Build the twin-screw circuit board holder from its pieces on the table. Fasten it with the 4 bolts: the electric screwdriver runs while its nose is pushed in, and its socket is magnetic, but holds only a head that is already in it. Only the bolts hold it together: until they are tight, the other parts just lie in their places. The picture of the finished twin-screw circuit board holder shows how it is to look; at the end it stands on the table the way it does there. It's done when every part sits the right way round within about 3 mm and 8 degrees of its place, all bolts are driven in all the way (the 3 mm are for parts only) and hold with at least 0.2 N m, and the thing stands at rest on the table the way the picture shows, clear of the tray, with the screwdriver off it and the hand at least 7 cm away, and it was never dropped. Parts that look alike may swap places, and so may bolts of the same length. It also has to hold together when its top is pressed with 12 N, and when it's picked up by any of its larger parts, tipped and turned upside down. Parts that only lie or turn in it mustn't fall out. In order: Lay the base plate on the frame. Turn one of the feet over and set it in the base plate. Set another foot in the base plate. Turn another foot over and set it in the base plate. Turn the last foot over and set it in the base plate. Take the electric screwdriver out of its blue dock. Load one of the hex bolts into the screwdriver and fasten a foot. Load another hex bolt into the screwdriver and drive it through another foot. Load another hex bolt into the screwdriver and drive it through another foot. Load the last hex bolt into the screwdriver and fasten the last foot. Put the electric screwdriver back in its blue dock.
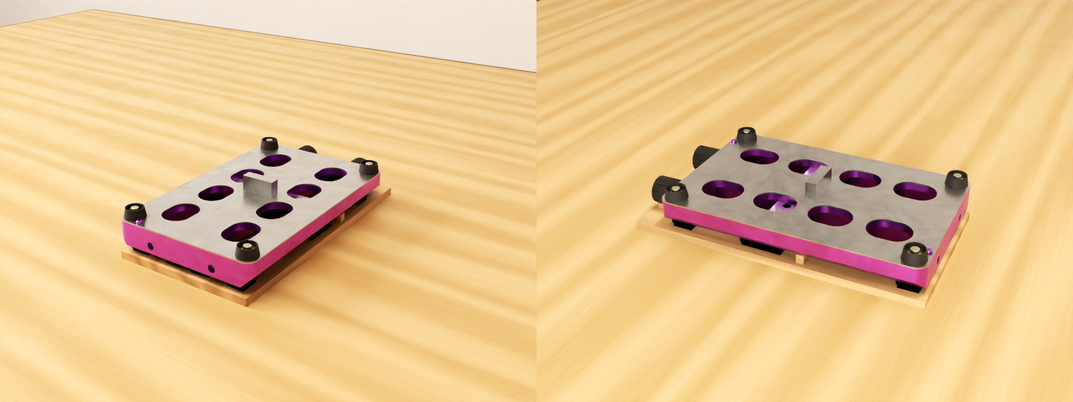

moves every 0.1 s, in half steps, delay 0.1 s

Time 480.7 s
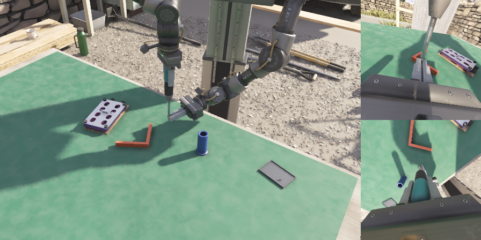C539 R487661514500600500461500592033e432567514 L486704514415518451450500587004e588648540

hold
L501500502
L507500505
R500494500 L516500510
R500490500 L530500519
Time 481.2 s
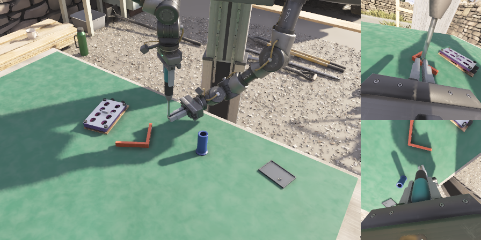C539 R487661514500600500461500592033e432567514 L487704514415518451450500587007e589648540

R497488500 L549500526501500502500
R490486501500504500500 L567500531506498500500
R472486501500508500500 L582498524517496501500
R448484501500512500500 L586496504533492501500e598496460
R422486502500518500500e430480548 L588494476549488502500
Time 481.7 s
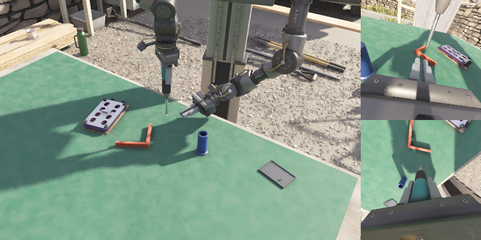C539 R483659514500600500464500593033e430565515 L502704520416521451448494585007e601649539

R399490503500522500500 L583492452566482503500
R386496504500524500500 L581490435578474504500
R381502503498526501500 L583490428584468501500
R384508503498526501500e423492586 L586492425582464500500e588438431
R386512504498526501500 L588496421578458498500
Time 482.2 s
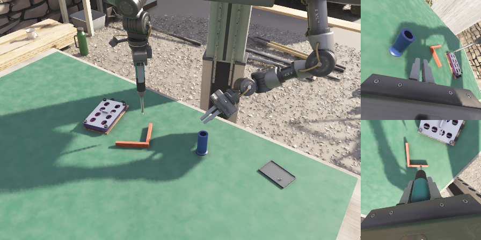C539 R455658515500600500485500599033e406562536 L524702505426552457432445549007e631639520

R387518501500526500500 L588502421575452495500
R388524502501526502500 L587510424574448494500
R392526504501526502500 L589510422570444492500
R405528503498522501500 L589512422567440489500
R426526503498518501500 L589512425563436487500e515452450
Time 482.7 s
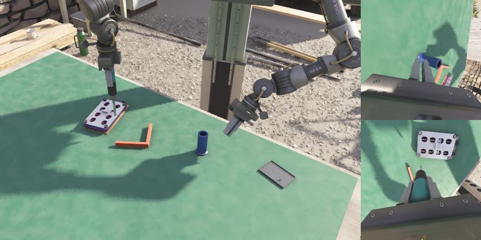C539 R431664516500600501504499600033e396563552 L544703488445576467423438486007e643627510

R450518501498512501500e490504522 L592514425561432484500
R473510500500508500500 L590518427556430483500
R489502499 L592520425552428481500
L590524427547424478500
L590528430543422473500
